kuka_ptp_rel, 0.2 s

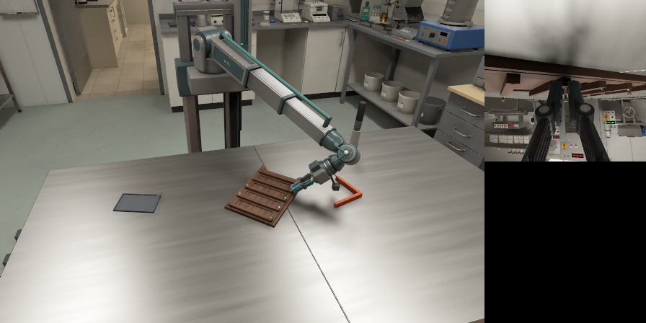R joints -26 74 193 193 -38 -106 -51, 741 183 34, -18 -74 -64, 97 -23 0, 6. Torso joints 689. Base. Camera 1616 -243 773, -81 20 -55, 24 97 0

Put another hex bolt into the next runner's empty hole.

PTP_REL {A1 -0.05, A2 -0.13, A3 0.0, A4 0.0, A5 0.05, A6 0.08, A7 0.12}
GRIP(5.4)
